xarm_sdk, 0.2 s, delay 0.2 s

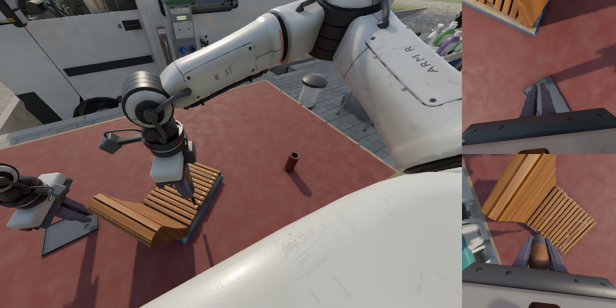R 372 -11 174, 0 0 -100, 95 -30 0, 33. L 489 317 42, 4 -2 -100, -96 29 -5, 10. Base. Head -25 50. Camera 140 -33 553, 58 -27 -77, -42 -91 0
right.set_servo_cartesian([371.6, -11.0, 173.9, -179.9, -0.1, 72.4])
right.set_gripper_position(219)
left.set_servo_cartesian([488.7, 317.3, 41.6, -177.2, -0.5, -106.7])
left.set_gripper_position(67)
base.move(0.0, 0.0, 0.0)
head.move(-25.1, 50.0)

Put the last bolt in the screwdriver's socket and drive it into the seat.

right.set_servo_cartesian([371.5, -11.0, 174.8, -179.9, -0.1, 72.4])
right.set_gripper_position(0)
left.set_servo_cartesian([488.6, 319.2, 41.0, -177.5, -1.3, -89.3])
base.move(-0.2, 0.0, 0.0)
